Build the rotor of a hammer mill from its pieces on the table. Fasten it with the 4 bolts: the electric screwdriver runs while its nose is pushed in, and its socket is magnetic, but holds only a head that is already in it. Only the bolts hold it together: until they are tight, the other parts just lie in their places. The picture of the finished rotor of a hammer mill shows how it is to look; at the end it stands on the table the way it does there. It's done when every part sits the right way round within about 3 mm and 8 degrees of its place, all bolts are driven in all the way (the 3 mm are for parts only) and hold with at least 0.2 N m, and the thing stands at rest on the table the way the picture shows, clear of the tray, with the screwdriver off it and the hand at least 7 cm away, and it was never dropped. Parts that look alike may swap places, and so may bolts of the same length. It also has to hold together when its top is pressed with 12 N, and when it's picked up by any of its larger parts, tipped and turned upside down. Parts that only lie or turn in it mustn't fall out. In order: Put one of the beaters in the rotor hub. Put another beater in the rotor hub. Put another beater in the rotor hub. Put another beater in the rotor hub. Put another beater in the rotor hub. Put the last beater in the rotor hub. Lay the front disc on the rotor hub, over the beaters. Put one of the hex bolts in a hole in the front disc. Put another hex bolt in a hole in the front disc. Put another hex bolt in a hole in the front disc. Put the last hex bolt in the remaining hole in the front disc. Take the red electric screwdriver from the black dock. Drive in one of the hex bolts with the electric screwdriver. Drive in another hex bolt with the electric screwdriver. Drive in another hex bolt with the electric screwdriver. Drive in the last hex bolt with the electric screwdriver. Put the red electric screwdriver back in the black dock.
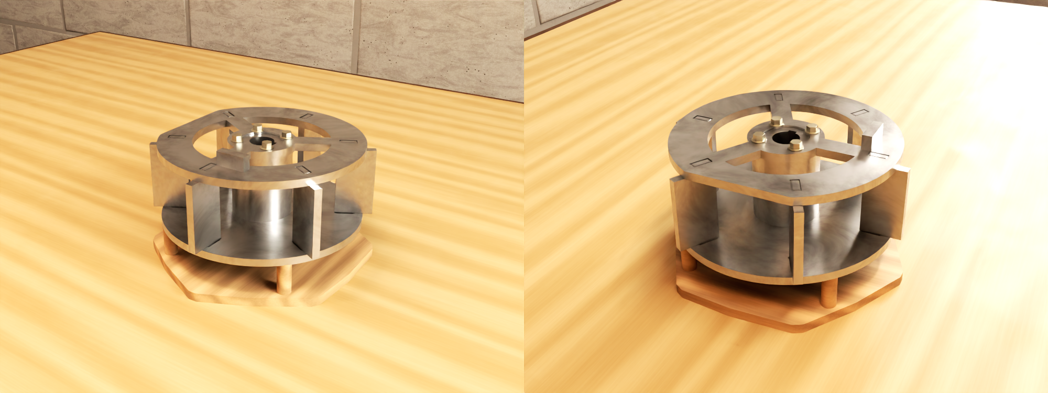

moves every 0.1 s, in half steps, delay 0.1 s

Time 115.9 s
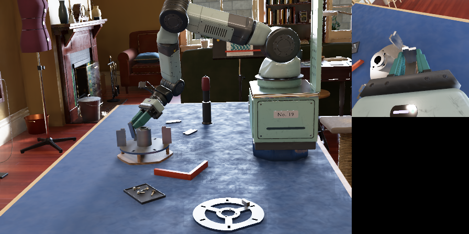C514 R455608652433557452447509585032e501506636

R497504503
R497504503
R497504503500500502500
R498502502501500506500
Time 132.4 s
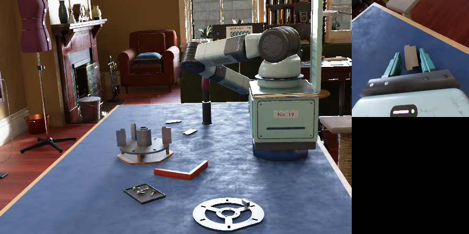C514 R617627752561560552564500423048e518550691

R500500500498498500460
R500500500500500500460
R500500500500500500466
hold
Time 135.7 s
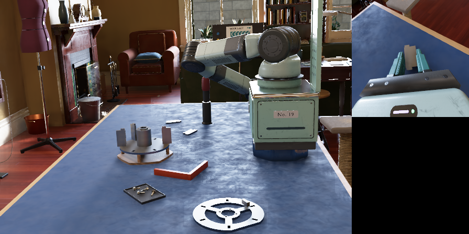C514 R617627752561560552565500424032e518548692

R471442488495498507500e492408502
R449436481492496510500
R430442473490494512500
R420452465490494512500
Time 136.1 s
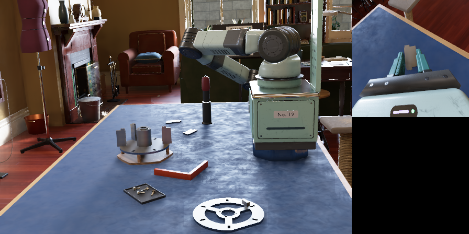C514 R609615749556566550566501425032e516527689

R415460460490494510500
R409464459490494510500
R407468460490492512500
R402470458490492512500
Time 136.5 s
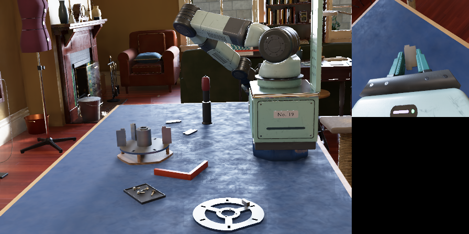C514 R592607741548573548570501428032e513506678

R400470455490492512500
R400470455490492510500
R400472455490490510500
R399474453488488511500
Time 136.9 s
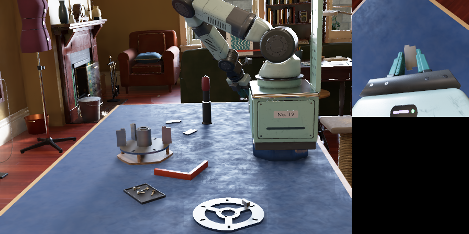C514 R571601731539580546574502433032e515489664

R401472453487488513500
R405470450487486513500
R402470448485482514500
R404472446483476514500
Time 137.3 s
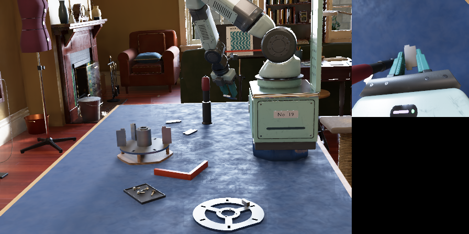C514 R551595720528587541580503440032e524473655

R405476444479472515500
R408480439475466516500
R414488437473460516500
R416492435471454515500
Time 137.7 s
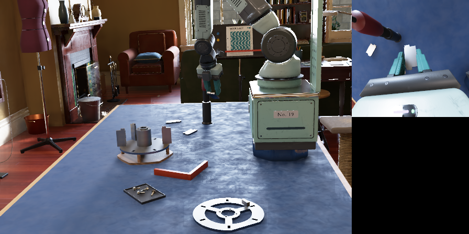C514 R533590708511594531591503458032e540461656

R417496431468450513500
R418498428467446509500e550496558
R420502426469444507500
R419506422468444505500
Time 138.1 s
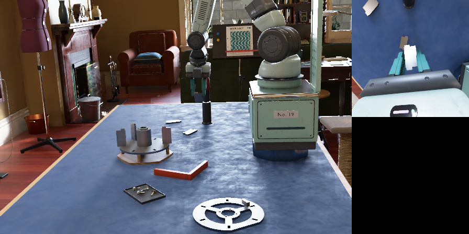C514 R516589693496599511600504493032e550459667

R420510426469446501500
R419512424471446498500
R420514426472446496500
R422516427474446494500
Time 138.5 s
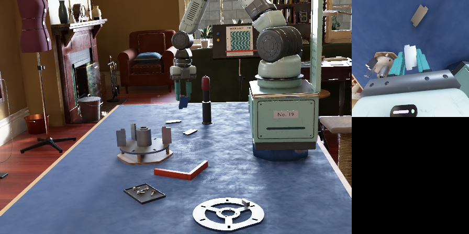C514 R500591677497599489595506530032e546467677

R423520429474446492500
R423526431475446489500
R426534435478444484500
R433540439480444484500
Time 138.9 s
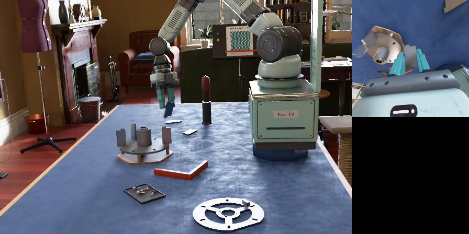C514 R484596663513596473577508563032e531483683

R450548452482448484500
R466552469487456487500
R484546483492468490500
R492534494494480493500
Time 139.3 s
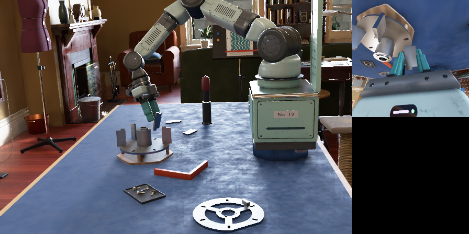C514 R475605654533590471551509585032e517502681

R498516500
R500504500500498500500
hold
hold
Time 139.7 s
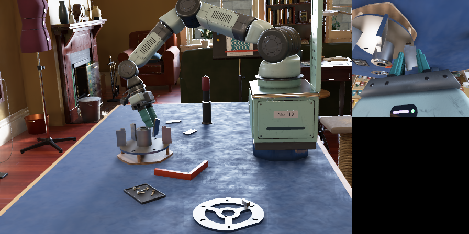C514 R475609653537589472546509588032e516505681

hold
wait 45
R500502500
R500506500
R502510500
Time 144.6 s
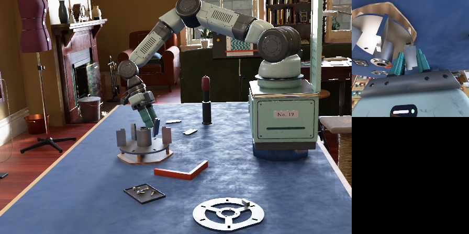C514 R475609653537589472547509588032e515505681

R502510502
R502508502
hold
R502502502
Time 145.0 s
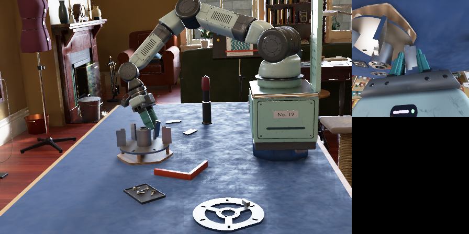C514 R475611654537589472547509588032e515506681

R504502501
R506502501
R504504501499500496500
R500504502500498492500
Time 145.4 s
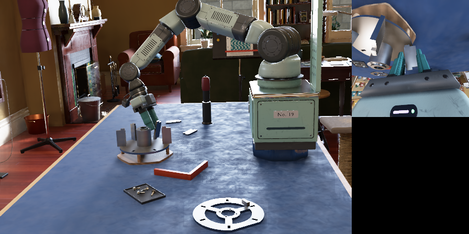C514 R476611654537588471547509588032e515506682

R496504501499498486500
R494506499500498482500
R494506499499500480500
R493504497500500482500
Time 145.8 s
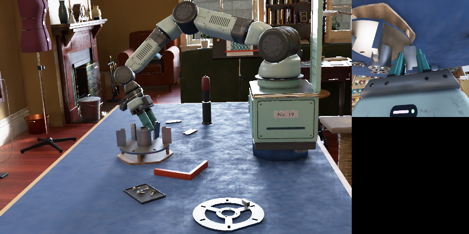C514 R475612654547583472547504588032e511513679

R496504499499500486500
R498502498500500492500
R498502498499500496500
hold
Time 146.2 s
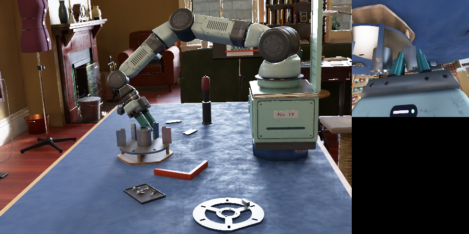C514 R474613654553580472547500588032e509518676

hold
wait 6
R500502498500500502514
R500502498500500502512
hold
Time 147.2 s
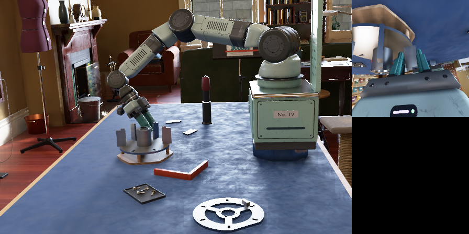C514 R474613654554580472546500589041e508518676

hold
hold
hold
hold
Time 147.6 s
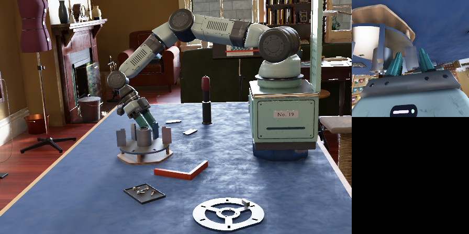C514 R474613653553580472546500589044e508518676

hold
hold
hold
hold
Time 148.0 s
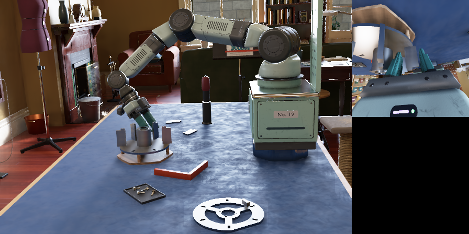C514 R474613654553580472546500589044e509518676

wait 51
R498498502
R493484504500502500500
R488468509500506500500
R480448519500518502500
